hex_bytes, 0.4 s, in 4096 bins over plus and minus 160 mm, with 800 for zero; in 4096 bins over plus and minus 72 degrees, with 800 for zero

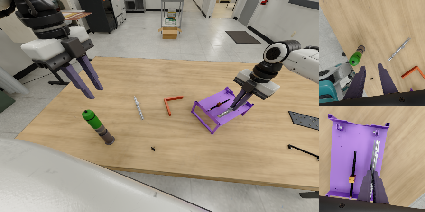R 360 406 339, -2 100 0, 48 1 -88, 6. L -219 250 279, 8 100 -1, 33 -1 94, 34. Base. Head 18 50. Camera 539, 0 76 65, 100 0 0

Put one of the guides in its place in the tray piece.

81581494C7F88107FDFFF8687A48358018667E7BB8800800800800800
